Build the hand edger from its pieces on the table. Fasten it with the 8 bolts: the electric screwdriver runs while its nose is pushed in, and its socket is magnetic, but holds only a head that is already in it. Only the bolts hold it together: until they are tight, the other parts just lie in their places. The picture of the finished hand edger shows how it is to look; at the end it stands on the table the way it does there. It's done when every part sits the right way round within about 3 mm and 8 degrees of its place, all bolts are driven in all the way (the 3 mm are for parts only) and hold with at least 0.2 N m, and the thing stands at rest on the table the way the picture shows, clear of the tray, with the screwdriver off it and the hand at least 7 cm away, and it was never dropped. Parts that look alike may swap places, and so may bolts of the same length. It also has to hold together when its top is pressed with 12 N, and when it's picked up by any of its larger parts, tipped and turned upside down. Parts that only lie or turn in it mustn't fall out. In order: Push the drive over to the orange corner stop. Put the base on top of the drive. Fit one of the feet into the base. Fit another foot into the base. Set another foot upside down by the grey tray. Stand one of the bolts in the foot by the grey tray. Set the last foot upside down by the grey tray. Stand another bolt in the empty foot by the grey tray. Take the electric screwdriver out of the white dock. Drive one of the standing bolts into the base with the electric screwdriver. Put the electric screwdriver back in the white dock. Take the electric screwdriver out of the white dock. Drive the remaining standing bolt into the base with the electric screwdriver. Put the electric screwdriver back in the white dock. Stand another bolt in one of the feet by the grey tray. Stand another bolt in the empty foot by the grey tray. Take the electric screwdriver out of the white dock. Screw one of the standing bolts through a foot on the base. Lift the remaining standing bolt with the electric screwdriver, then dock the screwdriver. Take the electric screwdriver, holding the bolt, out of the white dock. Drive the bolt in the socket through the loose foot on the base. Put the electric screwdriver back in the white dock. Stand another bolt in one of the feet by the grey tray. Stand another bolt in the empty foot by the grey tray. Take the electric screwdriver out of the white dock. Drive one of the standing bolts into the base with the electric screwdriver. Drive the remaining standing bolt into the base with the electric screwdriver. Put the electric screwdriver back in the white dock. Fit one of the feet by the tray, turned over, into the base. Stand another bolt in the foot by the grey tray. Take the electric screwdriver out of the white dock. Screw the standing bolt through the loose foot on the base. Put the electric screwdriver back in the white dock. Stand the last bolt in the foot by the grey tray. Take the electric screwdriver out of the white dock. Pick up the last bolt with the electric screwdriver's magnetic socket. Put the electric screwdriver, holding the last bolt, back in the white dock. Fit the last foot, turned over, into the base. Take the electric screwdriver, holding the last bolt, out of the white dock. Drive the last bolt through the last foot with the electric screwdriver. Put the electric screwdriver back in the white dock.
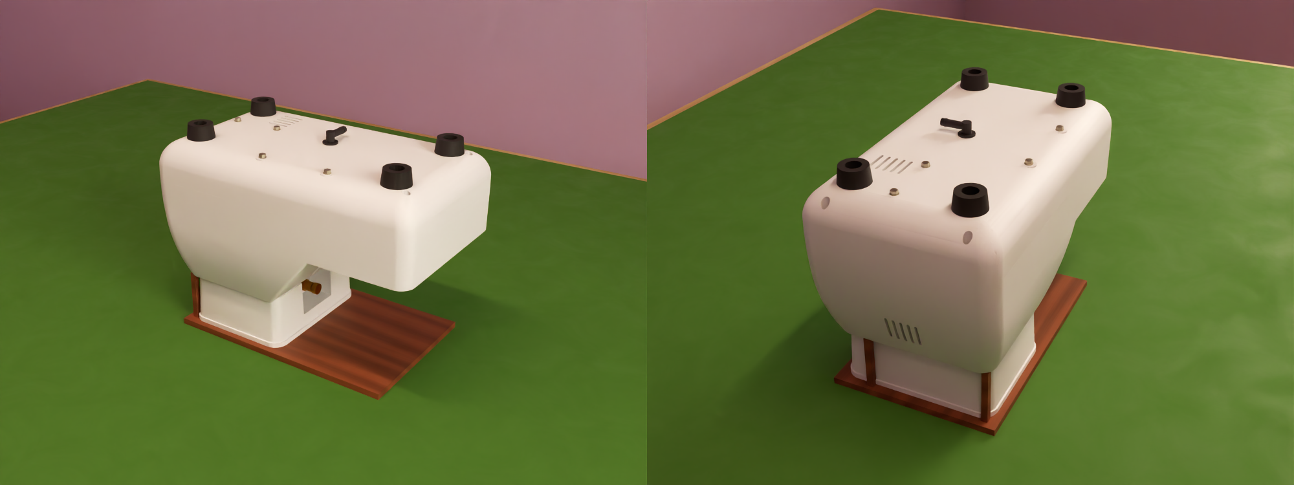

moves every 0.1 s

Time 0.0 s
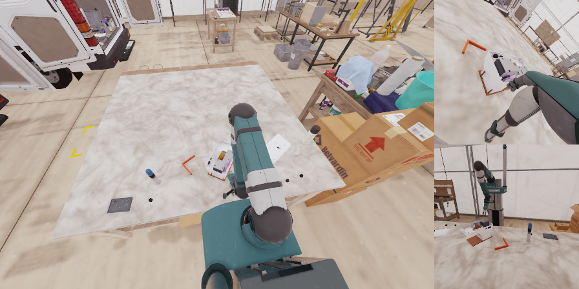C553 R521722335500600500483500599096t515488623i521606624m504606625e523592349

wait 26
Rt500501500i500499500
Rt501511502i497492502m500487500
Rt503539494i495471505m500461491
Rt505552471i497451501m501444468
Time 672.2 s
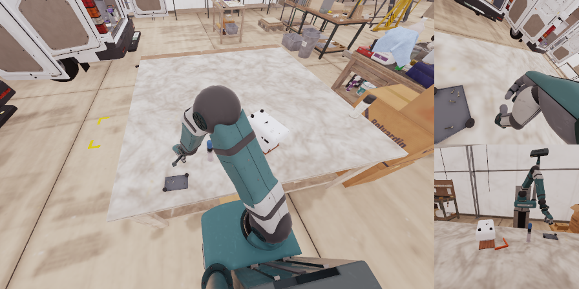C553 R446681356498600496435502576007t518529607i518559608m506544574e498551308

R465514466499493503500i500498499
R469514470499495503500t500501498i501494497m500500499
R478511476499496503500t501505496i502490494m500500497
R487506484t501508495i502489493
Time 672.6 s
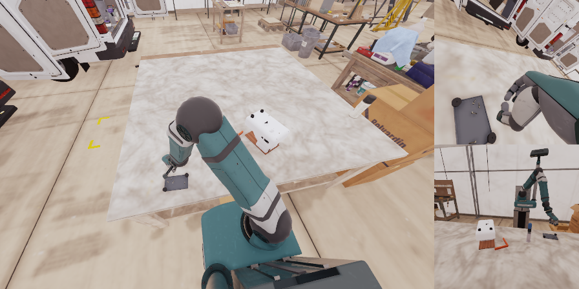C553 R434686344495600494428500570000t518534605i520553605m506544573e490555306

R494502491t501507497i501495497m500500497
Rt499499503i498508505m500500503
R499500499500500500500
hold
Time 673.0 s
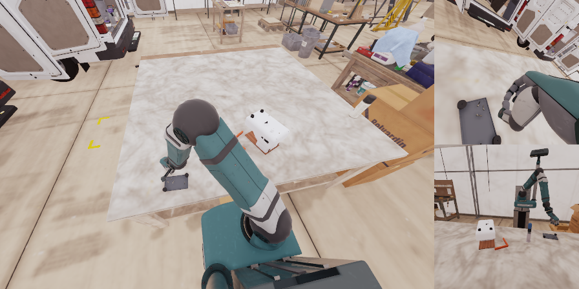C553 R432687342494600494428500569000t518537605i519555607m506544573e489556305

Rt500499501
R500503500
R500509500e500510500
R500517500e502518499
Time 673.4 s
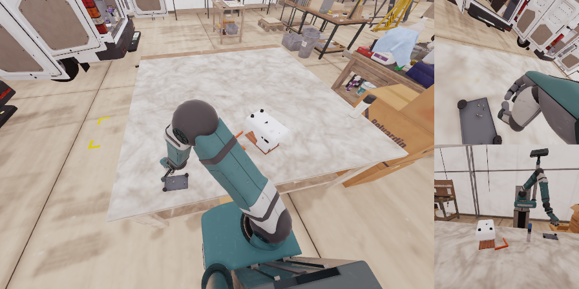C553 R432688342494600494428500569000t518536606i519557608m506544574e488556305

R501523500e502524499
R501527500e501527499
R500530500e501530499
R500530500e502531498
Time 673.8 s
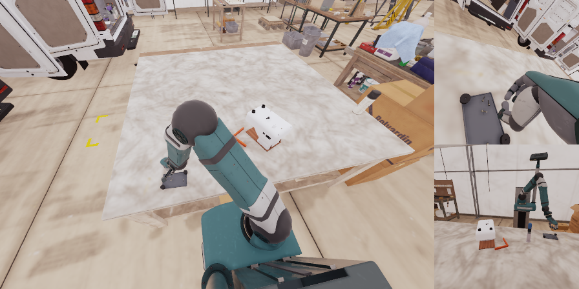C553 R432689342494600494428500569000t518536606i519557608m506544574e488558306

R500527500e504530497
R500522500e506526496
R500515500e507519495
R500507500e506511495
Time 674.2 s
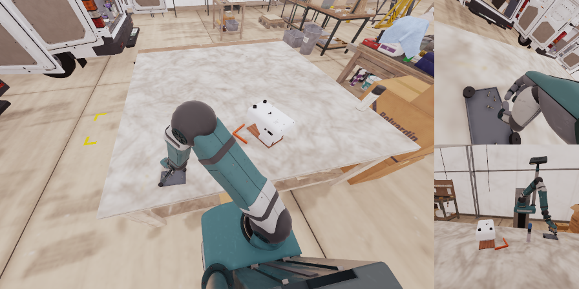C553 R432689342494600494428500569000t518536606i519557608m506544574e488557306

hold
hold
hold
hold
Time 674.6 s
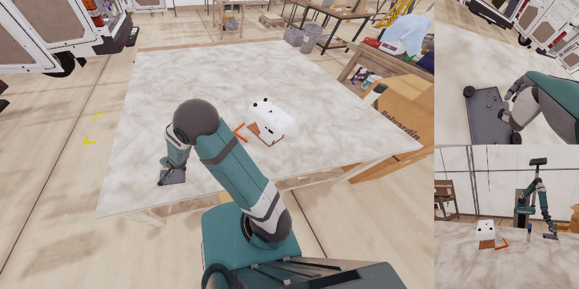C553 R432687342494600494428500569000t518536606i519557608m506544574e489555305

hold
hold
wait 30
R500504499t500501500i500499500
R500515498500499500500t500503498i500497498m500500498
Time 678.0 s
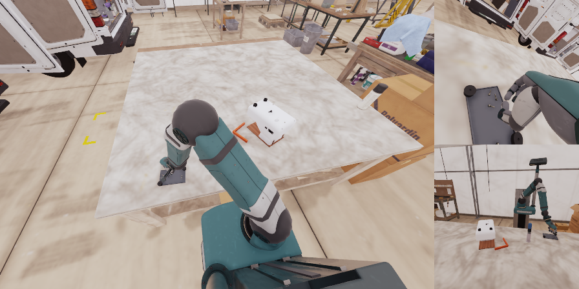C553 R432688342494600494428500569000t518537606i519557608m506544574e488556305

R499522497t501505498i501495498m500500497
R499523498t501505498i501495498m500500497
R499520499m500500497
R499515499t500503499i500497499m500500497
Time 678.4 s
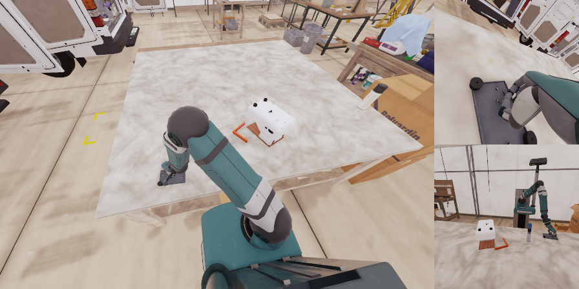C553 R431698341494600494427500569000t518541605i519553606m506544570e484563308

R499510498t500503499m500500497
R498505497500499500500t500504499i500497499m500500497
R496502495500498500500m500500497
R495501494500498500500i501496498m500500497
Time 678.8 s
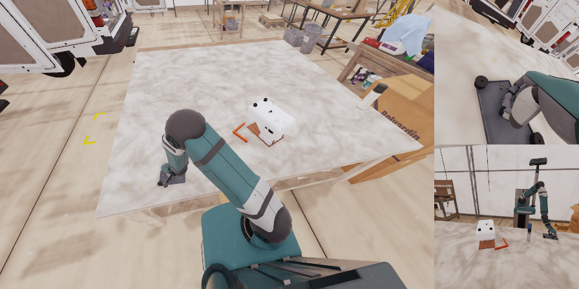C553 R430700339494600494426500567000t518541605i519553607m506544566e482565309

R494500494500498500500m500500497
R493500493500498500500t501504498m500500497
R493500491500498500500m500501498
R493501491500497500500t500504498
